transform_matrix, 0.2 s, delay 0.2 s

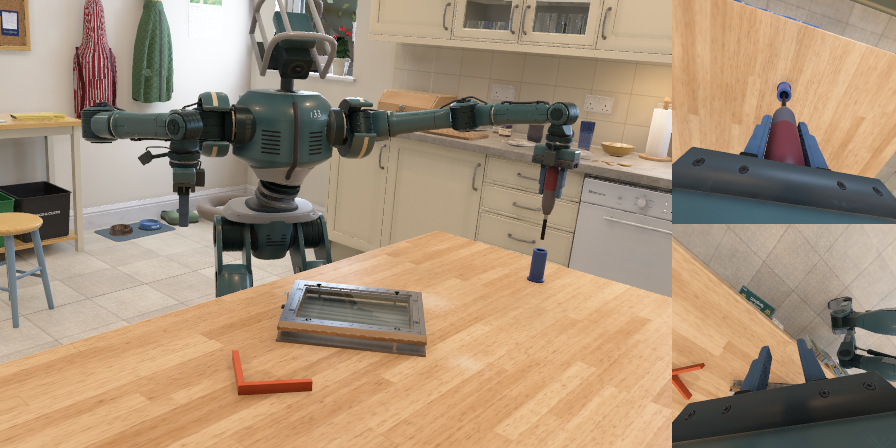R 437 -331 196, 0 0 -100, -100 10 0, 36. L 452 633 254, 0 0 -100, 86 52 0, 35. Base. Camera 1875 -487 614, -90 33 -28, 32 94 7
right matrix: -0.100 -0.995 0.002 0.437 -0.995 0.100 -0.001 -0.331 0.001 -0.003 -1.000 0.196; gripper: 0.036
left matrix: -0.516 0.857 0.003 0.452 0.857 0.516 -0.002 0.633 -0.003 0.001 -1.000 0.254; gripper: 0.035
base: 0.000 0.000 0.000

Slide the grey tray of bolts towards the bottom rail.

right matrix: -0.100 -0.995 0.003 0.436 -0.995 0.100 -0.001 -0.332 0.001 -0.003 -1.000 0.196
left matrix: -0.516 0.857 0.004 0.451 0.857 0.516 -0.001 0.619 -0.003 0.003 -1.000 0.256; gripper: 0.001
